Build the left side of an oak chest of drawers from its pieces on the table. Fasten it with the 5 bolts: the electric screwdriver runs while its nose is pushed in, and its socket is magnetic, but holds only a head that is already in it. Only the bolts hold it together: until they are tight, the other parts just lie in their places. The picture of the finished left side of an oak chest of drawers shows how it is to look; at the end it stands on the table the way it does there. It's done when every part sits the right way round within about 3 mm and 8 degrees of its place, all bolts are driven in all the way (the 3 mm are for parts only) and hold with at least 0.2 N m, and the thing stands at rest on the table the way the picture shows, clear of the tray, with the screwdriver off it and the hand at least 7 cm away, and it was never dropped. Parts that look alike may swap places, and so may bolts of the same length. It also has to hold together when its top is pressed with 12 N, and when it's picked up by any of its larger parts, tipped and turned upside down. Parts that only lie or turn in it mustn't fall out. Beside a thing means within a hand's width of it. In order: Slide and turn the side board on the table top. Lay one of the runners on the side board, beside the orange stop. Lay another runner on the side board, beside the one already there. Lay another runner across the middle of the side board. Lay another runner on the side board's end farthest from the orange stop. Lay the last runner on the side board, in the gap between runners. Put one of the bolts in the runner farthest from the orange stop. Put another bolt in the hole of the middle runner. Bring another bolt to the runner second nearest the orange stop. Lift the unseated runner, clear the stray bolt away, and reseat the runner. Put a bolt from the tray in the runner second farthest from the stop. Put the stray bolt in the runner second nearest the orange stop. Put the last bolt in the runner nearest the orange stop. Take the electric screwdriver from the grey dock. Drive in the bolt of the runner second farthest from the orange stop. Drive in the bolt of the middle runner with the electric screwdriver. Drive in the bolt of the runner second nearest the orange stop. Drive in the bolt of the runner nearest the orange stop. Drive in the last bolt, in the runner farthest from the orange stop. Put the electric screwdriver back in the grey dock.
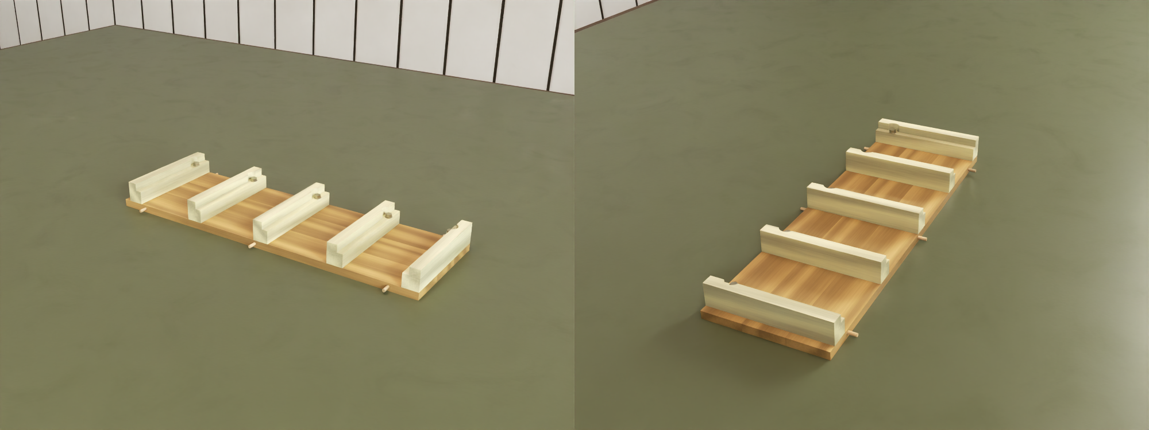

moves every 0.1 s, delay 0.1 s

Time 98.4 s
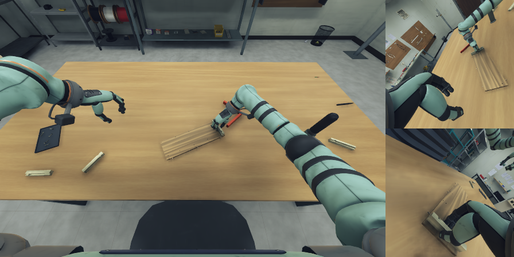C556 R533640345497600501407497462010t513525604i517548606m504549605e581590289 L437583321500600500441500420036t513485605i517437605m503437605e367551256 E500548

R501501499
hold
Rt501509498i500493497
hold
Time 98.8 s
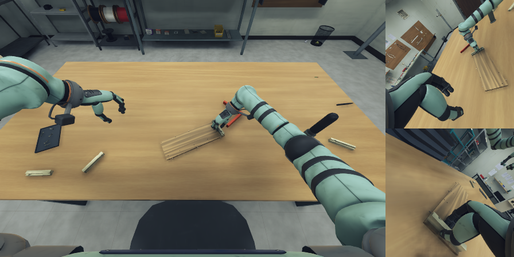C556 R533641345497600501408497462005t513528603i517545605m504547605e581590289 L437583321500600500441500420036t513485605i517437605m503437605e367551256 E500548

hold
hold
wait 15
Rt501509497
Rt501507498i499496499m500499500
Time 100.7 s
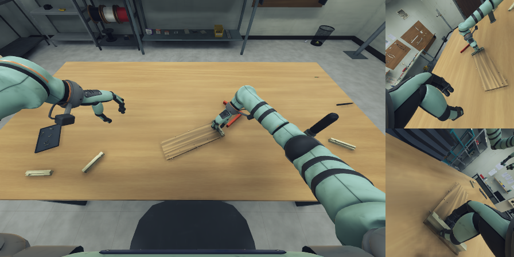C556 R533641345497600501407497462005t513528604i518545605m504547604e581590289 L437583321500600500441500420036t513485605i517437605m503437605e367551256 E500548

Rt500503500i500498500
Rt500499500i500503500m500503500
Rt500497500i500504500m500504500
Rt500496500i500506500m500506500
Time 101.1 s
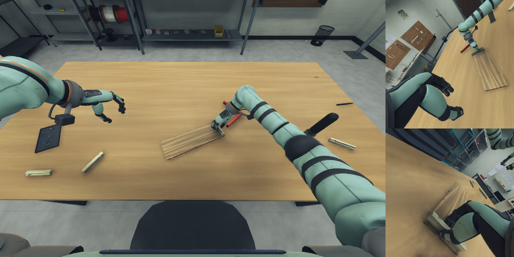C556 R533641345497600501407497462007t513527604i518546605m504548605e581590289 L437583321500600500441500420036t513485605i517437605m503437605e367551256 E500548

Rt500496500i500506500m500505500
Rt500493500i500509500m500508500
Rt500493500i500509500m500508500
Rt500495500i500507500
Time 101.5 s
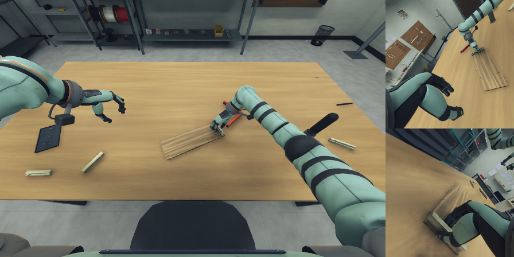C556 R533641345497600501407497462021t513522604i518555605m504556605e581590289 L437583321500600500441500420036t513485605i517437605m503437605e367551256 E500548

Ri500504500
hold
R500495499
R500491499
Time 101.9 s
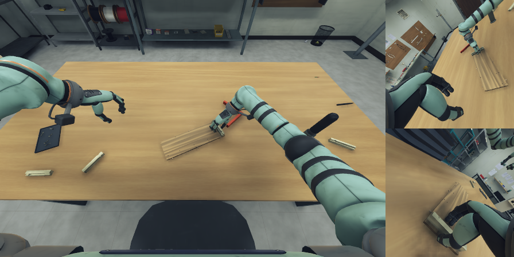C556 R533641345497600501407497462029t513518604i518560605m504560605e581590289 L437583321500600500441500420036t513485605i517437605m503437605e367551256 E500548

R501484498
R502477498
R501473499
R500473499
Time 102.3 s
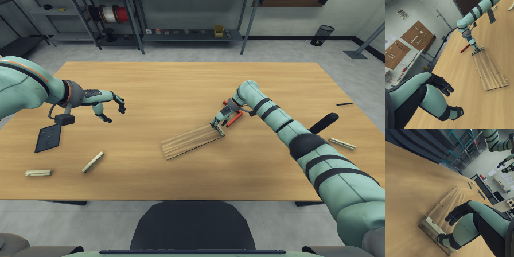C556 R533632345497600501407498462030t513518604i518560605m504560605e584587289 L437583321500600500441500420036t513485605i517437605m503437605e367551256 E500548

R500479499
R501486499
R501492499
hold
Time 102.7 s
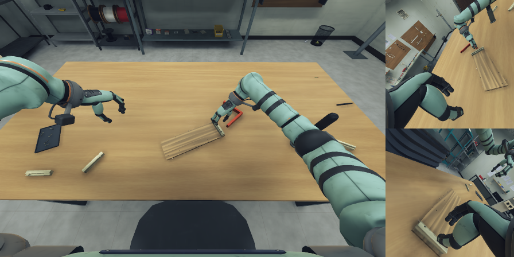C556 R533626345497600501407498462030t513518604i518560605m504560605e586584290 L437583321500600500441500420036t513485605i517437605m503437605e367551256 E500548

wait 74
E503500
E521500
E550500
E583500
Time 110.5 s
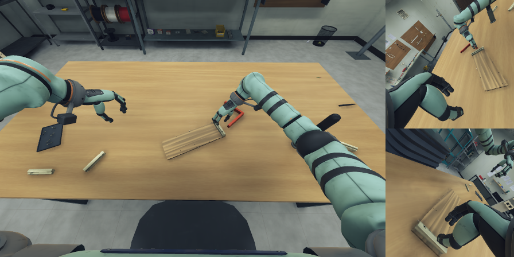C556 R536626344497600501407497464030t513518604i518560605m504560605e587584288 L439583322500600500439500421036t513485605i517437605m503437605e367551259 E501548

E607500
E616500
E606500
E579500
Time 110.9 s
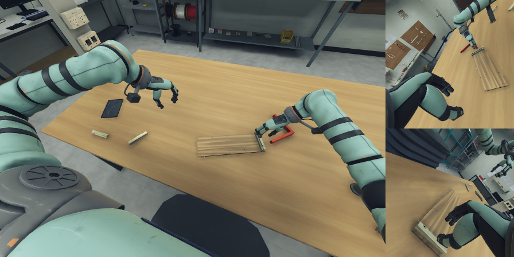C555 R578626319497600502400497504030t513518604i518560605m504560605e603585248 L481583338500600500412500452036t513485605i517437605m503437605e390551309 E525548

hold
hold
hold
hold
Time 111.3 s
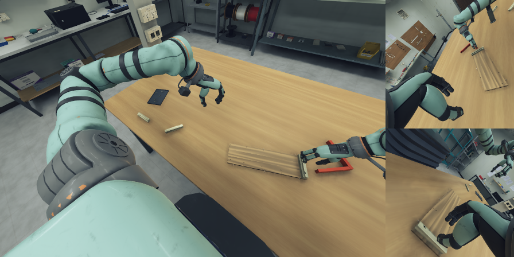C553 R599626295498600503405497531030t513518604i518560605m504560605e604585219 L510584339500600500403500477036t513485605i517437605m503437605e414552334 E540548

hold
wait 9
R500498498500501500500 L499499499500501500500
R500496496500502500500 L497501500500502500500
R500493494500504500500 L494503502500505500500
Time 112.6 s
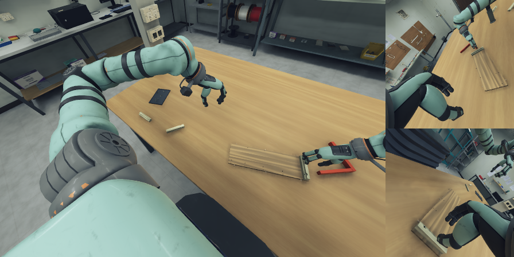C553 R599626294498600503405497532030t513518604i518560605m504560605e604585218 L510584339500600500402500478036t513485605i517437605m503437605e415552335 E541548

R501490491500508500500 L490506505500509500500e493509495
R501487487500512500500 L486510507500512500500
R502483485500514501500 L484512508500515500500
R502482484500515501500 L482513509500516500500
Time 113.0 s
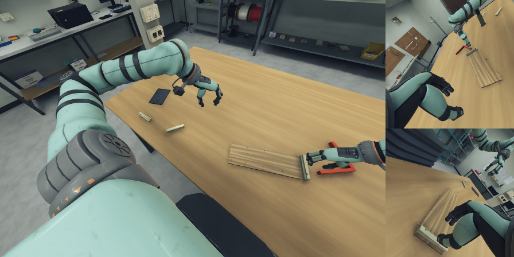C553 R599622291499600503410498543030t513518604i518560605m504560605e606585211 L506587341500600500400500491036t513485605i517437605m503437605e411554332 E541548

R502482484499515500500 L482514510500517500500
R502482484499515501500 L482515511501517501500
R502483483500515501500 L483515511501517501500
R502482483500515500500 L483514510500517500500
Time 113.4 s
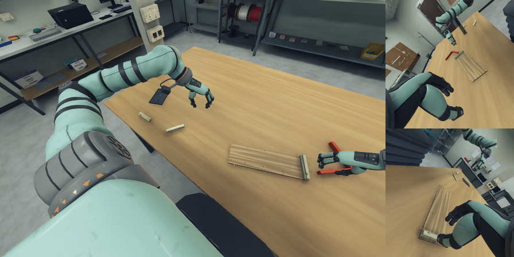C553 R600614283499600503424498565030t513518604i518560605m504560605e611583196 L498595347500600500402500520036t513485605i517437605m503437605e408561329 E541548

R502482483499515501500 L483513509500517500500
R502482483499516501500 L482512510501517501500
R502482484500516500500 L482513511501517501500
R502483484500515500500 L482513511500517501500
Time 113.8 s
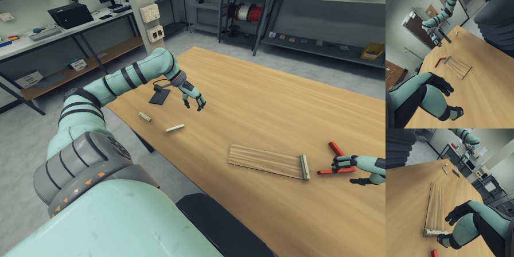C553 R601607277500600502440498580030t513518604i518560605m504560605e612579188 L491601352501600500409501542036t513485605i517437605m503437605e408565328 E541548

R502482484499515501500 L482514510500517501500
R502482484499515501500 L483514510500516501500
R502482484500515500500e501488482 L483513510501516501500
R502483484499515500500 L483513510501517500500
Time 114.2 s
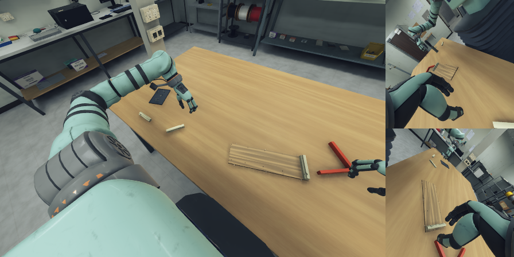C553 R602600270500600502461499592030t513518604i518560605m504560605e614573178 L483608357500600499423501564036t513485605i517437605m503437605e410568329 E541548

R502483484499515501500 L483513510501517500500
R502482484500515501500 L483513510500517501500
R502482484500515500500 L483513510500517501500
R502483485499515500500 L483513509501516501500
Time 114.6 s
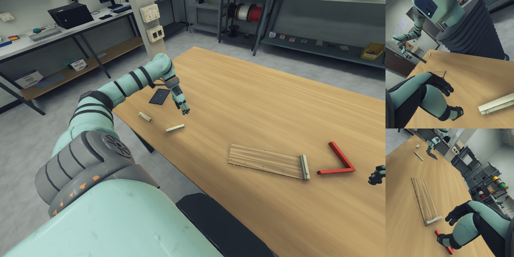C553 R603592263500600501484499599030t513518604i518560605m504560605e613566169 L476615362501600499443501582036t513485605i517437605m503437605e414570331 E541548

R502484485499515500500 L483514509501515501500
R501485487500512500500 L486516508501513501500
R501488490500509501500 L491518506501510501500
R501493493499506501500 L494516504501507501500
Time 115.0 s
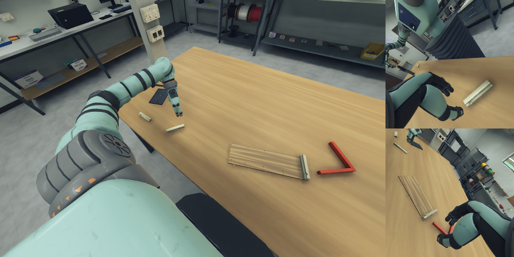C553 R603585257501600500506499600030t513518604i518560605m504560605e613556162 L469622367500600500463500593036t513485605i517437605m503437605e419572333 E541548

R501497495 L497512501
R500498497 L499507499
L500502499500500500500
hold
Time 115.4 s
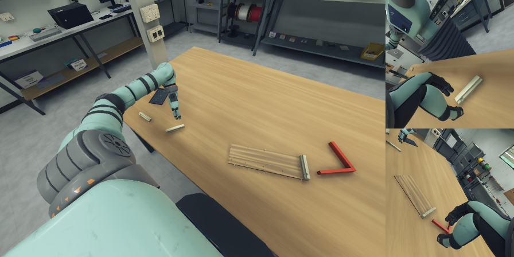C553 R604584255500600500511500599030t513518604i518560605m504560605e612553160 L467628368500600500469500595036t513485605i517437605m503437605e421575333 E541548

hold
hold
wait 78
L499499498
L497500496
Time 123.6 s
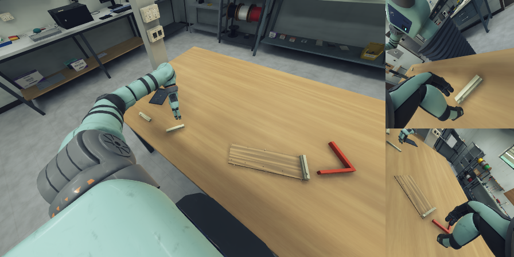C553 R604584255500600500511501599030t513518604i518560605m504560605e612553161 L467628368500600500469500595036t513485605i517437605m503437605e421575333 E541548

L494502494501500499500
L490505490501500497500
L486509485501500497500e484510485
L483511481501500497500
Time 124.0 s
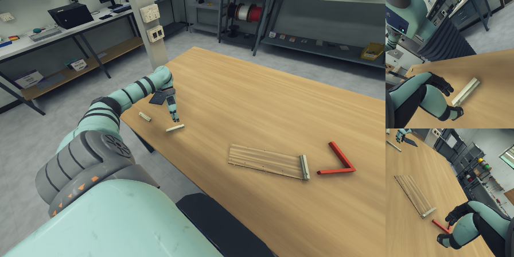C553 R604584255500600500511501599030t513518604i518560605m504560605e612553160 L464631365502600501469500595036t513485605i517437605m503437605e417576331 E541548

L483512480501500496500
L484513482501500496500
L488514486501500497500
L492514491
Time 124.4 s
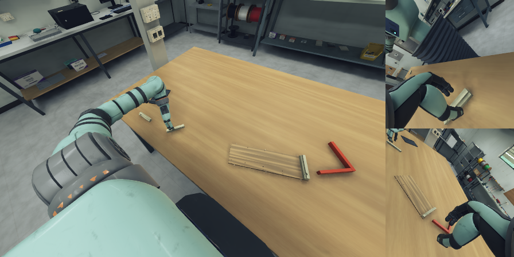C553 R604584256500600500511500599030t513518604i518560605m504560605e612553161 L457637358508600503469500595036t513485605i517437605m503437605e409581323 E541548

L496512495500500499500
L499510497
L500507498
L500505499
